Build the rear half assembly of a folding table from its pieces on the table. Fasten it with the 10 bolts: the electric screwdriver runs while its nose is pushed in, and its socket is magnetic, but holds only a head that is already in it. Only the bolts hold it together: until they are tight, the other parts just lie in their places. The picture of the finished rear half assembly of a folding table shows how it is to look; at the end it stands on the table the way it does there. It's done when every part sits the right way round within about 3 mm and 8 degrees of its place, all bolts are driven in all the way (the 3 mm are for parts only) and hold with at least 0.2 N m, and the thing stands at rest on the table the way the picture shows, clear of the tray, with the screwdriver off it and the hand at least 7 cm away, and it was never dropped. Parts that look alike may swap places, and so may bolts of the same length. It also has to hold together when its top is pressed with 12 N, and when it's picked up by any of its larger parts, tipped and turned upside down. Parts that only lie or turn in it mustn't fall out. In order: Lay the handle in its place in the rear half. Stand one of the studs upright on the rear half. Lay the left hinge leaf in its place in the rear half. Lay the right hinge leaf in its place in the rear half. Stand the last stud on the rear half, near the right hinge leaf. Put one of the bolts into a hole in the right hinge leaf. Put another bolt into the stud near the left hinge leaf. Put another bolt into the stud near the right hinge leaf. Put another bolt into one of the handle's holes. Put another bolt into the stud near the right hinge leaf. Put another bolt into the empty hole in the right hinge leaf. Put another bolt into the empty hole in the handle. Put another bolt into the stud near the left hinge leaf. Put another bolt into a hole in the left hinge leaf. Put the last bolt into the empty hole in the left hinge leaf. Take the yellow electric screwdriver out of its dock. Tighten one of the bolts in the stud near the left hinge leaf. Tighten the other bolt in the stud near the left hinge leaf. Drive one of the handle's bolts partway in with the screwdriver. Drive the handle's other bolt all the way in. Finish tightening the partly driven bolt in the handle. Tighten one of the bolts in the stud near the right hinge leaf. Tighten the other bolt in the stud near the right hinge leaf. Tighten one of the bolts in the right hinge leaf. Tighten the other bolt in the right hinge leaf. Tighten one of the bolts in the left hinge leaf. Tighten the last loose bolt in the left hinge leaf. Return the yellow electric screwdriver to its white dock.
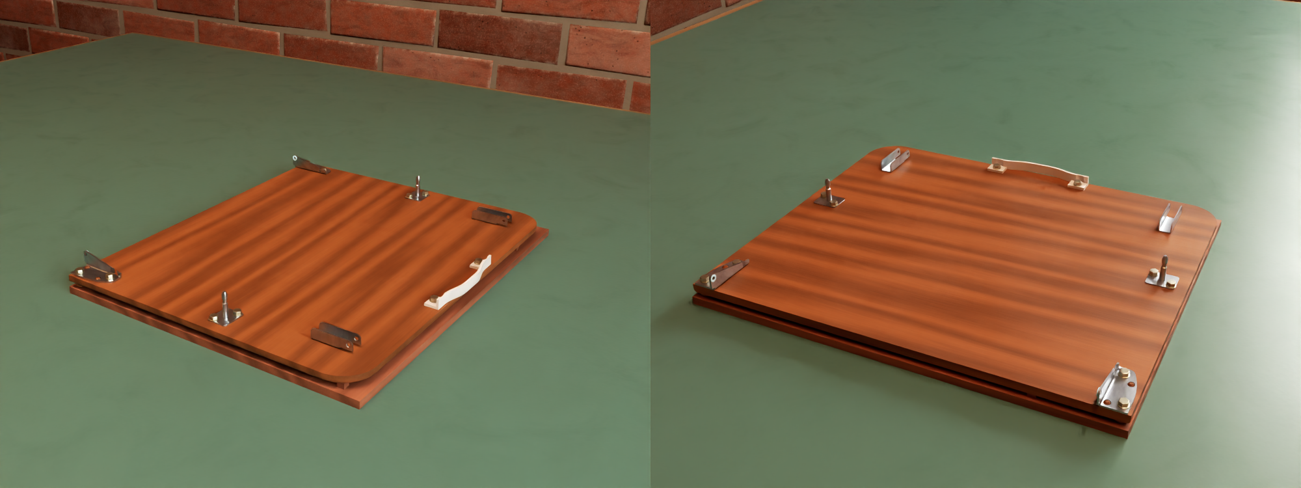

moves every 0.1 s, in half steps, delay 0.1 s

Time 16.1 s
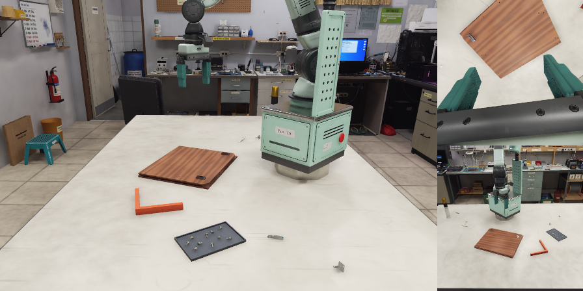C519 R480545534500600500429500430094e548441539

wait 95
R502502508500500500466
R506510524
R512520548
R518528572
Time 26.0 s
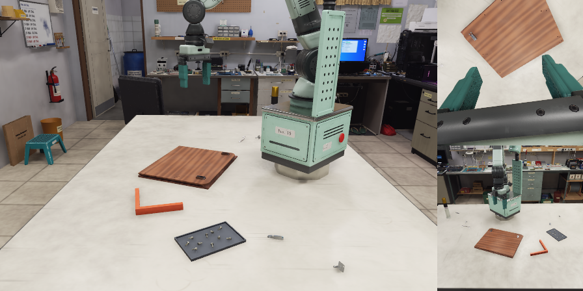C519 R481546538500600500429500430083e548441539

R523534585
R528540591
R530544590
R532544590
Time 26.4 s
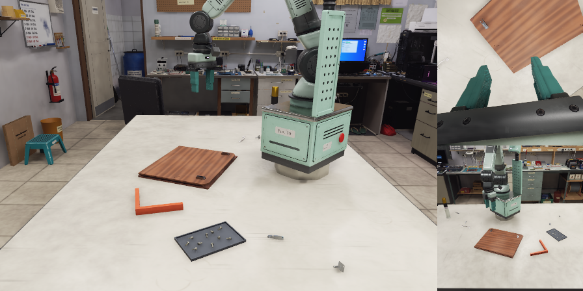C519 R486554556500600500429500430060e547442545

R536546589
R539546590
R543548588
R543546584
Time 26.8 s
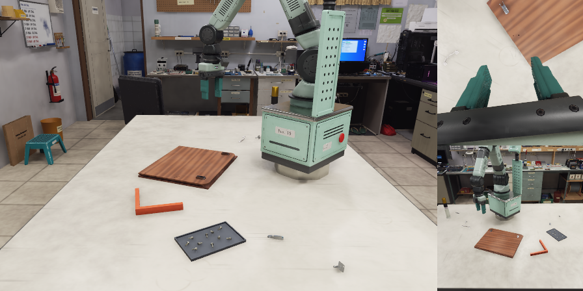C519 R494564576500600500429500430060e544444553

R548548581
R550550580
R550550577
R554552575
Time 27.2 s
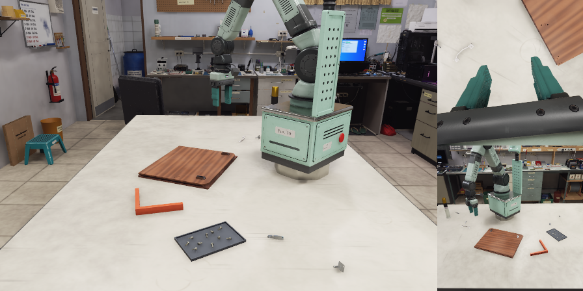C519 R505575593500600500429500430060e542448565

R555554573
R558556571
R556552567
R557552565
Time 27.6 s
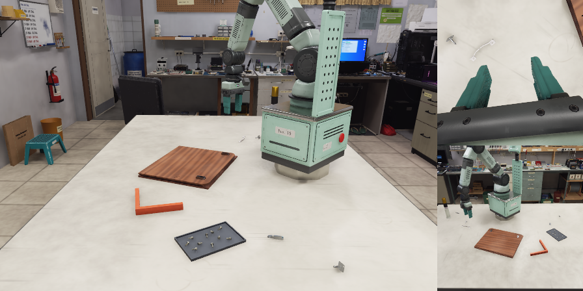C519 R517587609500600500429500430060e541454579

R551546552
R543540543
R533530532
R523520522
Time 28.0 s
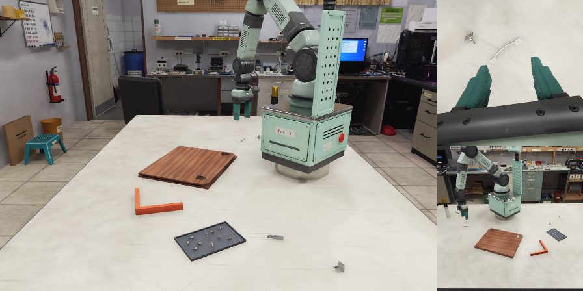C519 R528596620500600500429500430060e545462593

R516512514
R507506505
hold
hold
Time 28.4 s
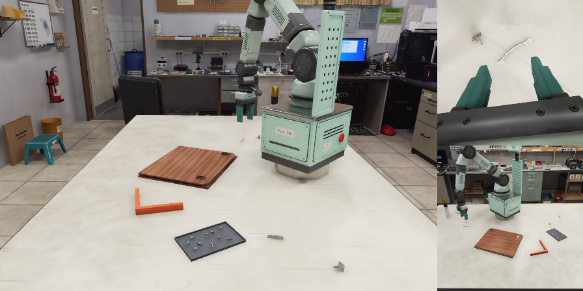C519 R530599622500600500429500430060e546464597

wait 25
R500500500500500500480
R500504500500504500500
R500508500500512500500
R498510501500520500500
R498514501500528500500
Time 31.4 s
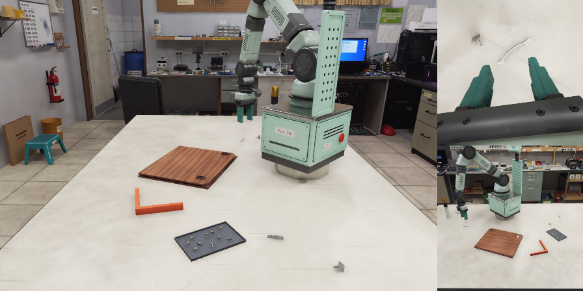C519 R530600622500600500426500433046e545465597

R500518500500534500500
R500520500500536500500
R500520500500536500500
R500520500500534500500
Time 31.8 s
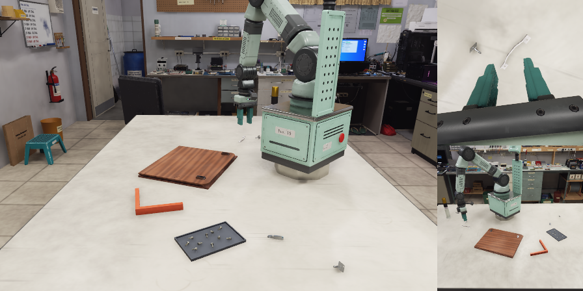C519 R530603622500600500412500453040e543467598

R499520498500536500500
R499518498500536500500
R500518500500534500500
R500520500500536500500
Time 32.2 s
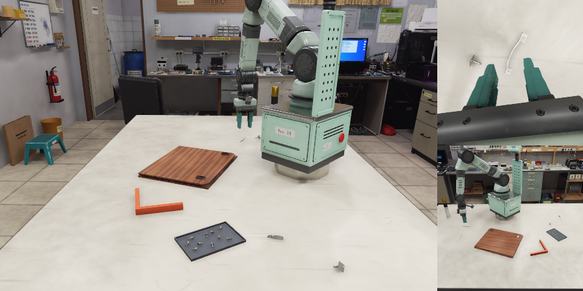C519 R530607622500600500403500477040e540471599

R500520500500536500500
R498518501500536500500
R498516501501534502500
R499516498500530500500
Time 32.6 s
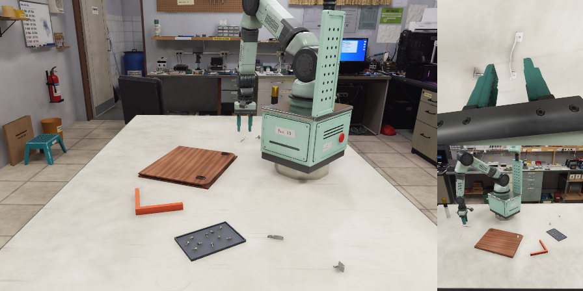C519 R530612622500600500400500505040e537474601

R499514498500526500500
R500512500502520499500
R500508500500516500500
R500506500500510500500
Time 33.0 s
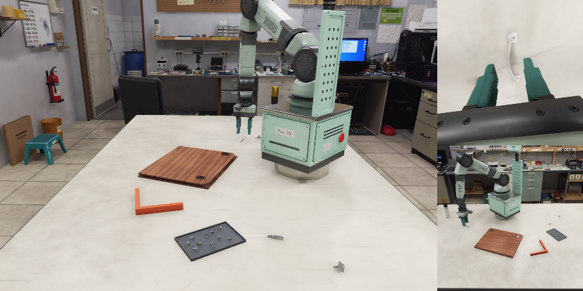C519 R530615622500600500403500525040e536477602

R500504500500506500500
hold
hold
hold
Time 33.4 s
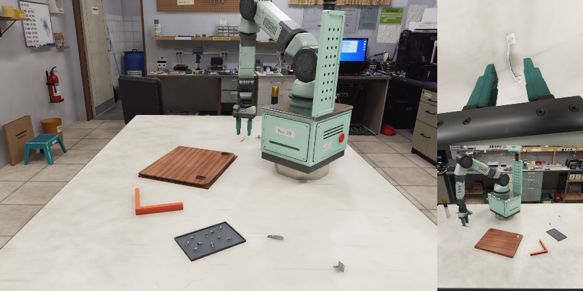C519 R530616622500600500404500530040e535478602

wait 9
R500502500500500500474
R500514500
R501526502
R502528499
R500522500
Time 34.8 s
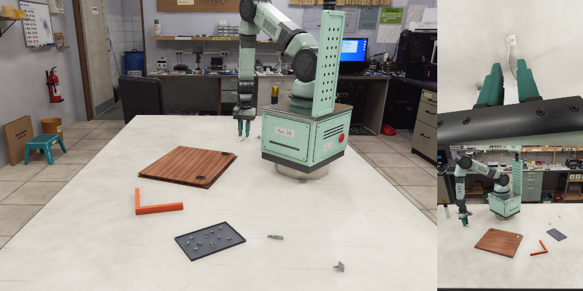C519 R530618622500600500404500530016e535480604

R500512500
hold
hold
hold
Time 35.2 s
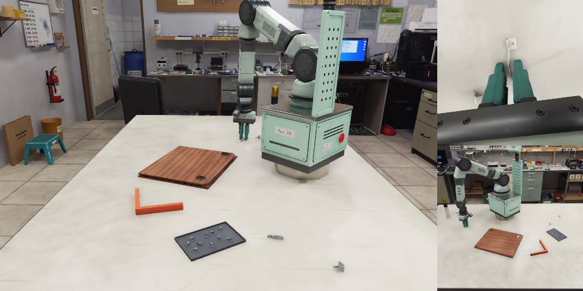C519 R530622622500600500404500530014e535483606

R500500500500500500486
hold
hold
hold
hold
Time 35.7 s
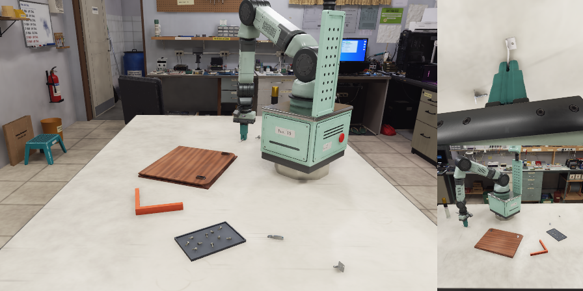C519 R530622622500600500404500530003e535483606

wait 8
R500494500
R500476500
R496458497
R477448483
R456448465
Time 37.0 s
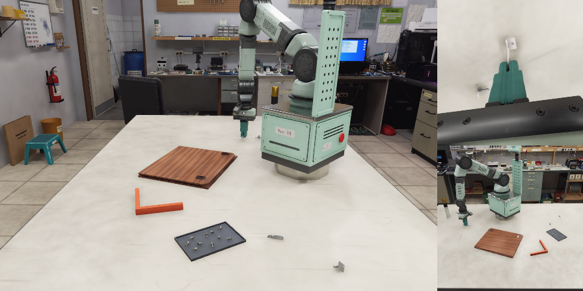C519 R530617622500600500404500530003e536479603

R437464445500502500500
R427484432
R426492421
R430496415
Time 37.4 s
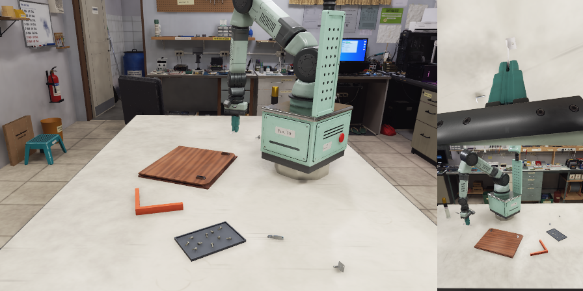C519 R517609611500600500405500531003e527472589

R440498409500502500500
R450498407
R459498397500502500500
R469500394
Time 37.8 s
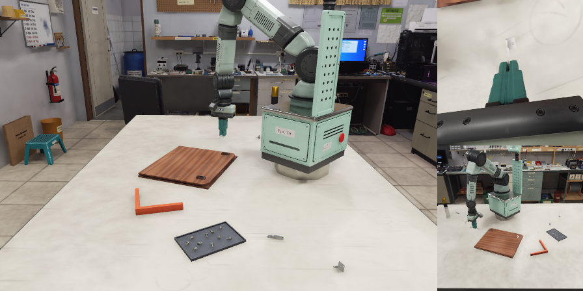C519 R504608592500600500405500531003e517471573

R482504394
R493506393498502501500
R503506394
R511508394500502500500
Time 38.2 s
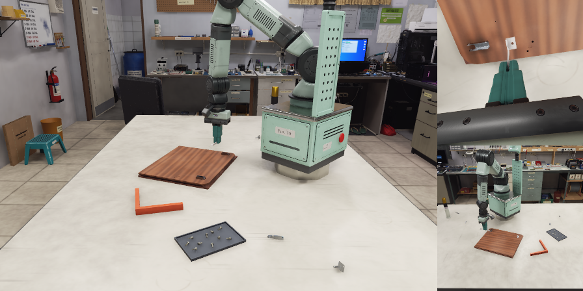C519 R499609569500600500405500533003e512470558

R523510395
R531512397
R532512408
R534510416500502500500
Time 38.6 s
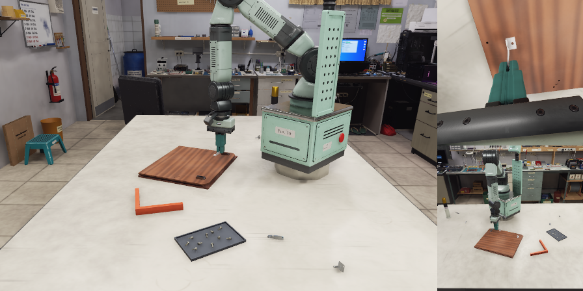C519 R503611546500600500406500534003e510471549

R532508428
R526508443
R519504463
R511502478
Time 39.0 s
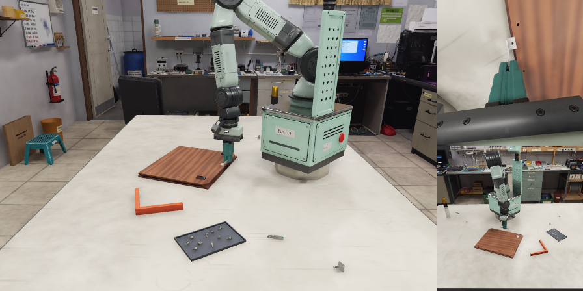C519 R510613530500600501406500534003e507474544

R505502488
hold
hold
hold
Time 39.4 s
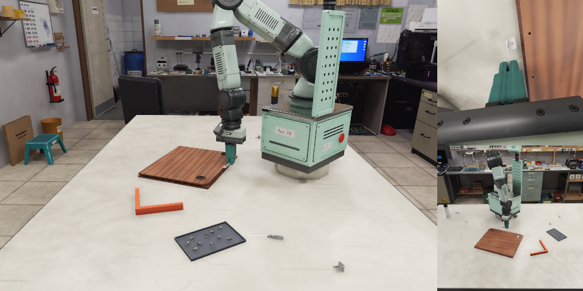C519 R511613527500600500406500534003e507475543

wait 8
R492502502500502500500
R481506503
R475508504500502500500
R475510504500504500500
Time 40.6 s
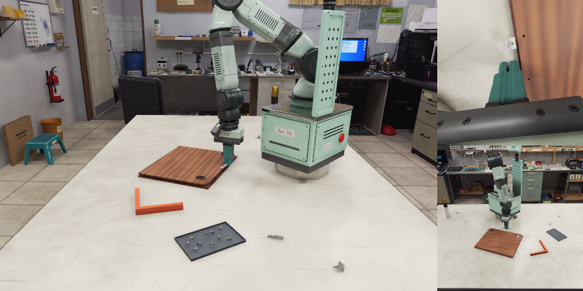C519 R509614528500600500406500535003e506475542

R481510503
R492512502
hold
R500504500
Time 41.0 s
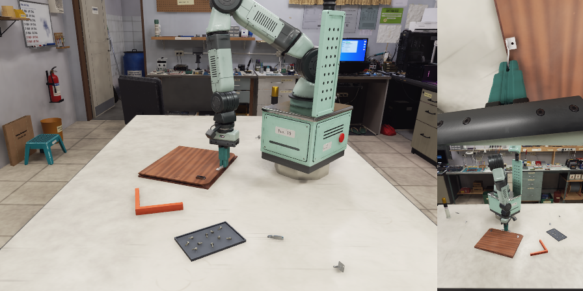C519 R506616529500600500407500537003e505477541

hold
R500500500
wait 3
R500502500
R499504498
